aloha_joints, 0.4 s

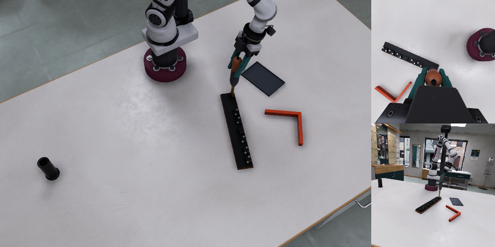R joints -36 16 113 -38 76 117, 277 126 190, -2 -32 -95, -100 6 0, 32. Camera 888 -409 1184, -44 25 -86, 50 86 -1
[-0.632, 0.274, 1.967, -0.660, 1.326, 2.037, 0.40]

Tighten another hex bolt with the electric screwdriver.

[-0.630, 0.279, 1.979, -0.652, 1.303, 2.047, 0.00]
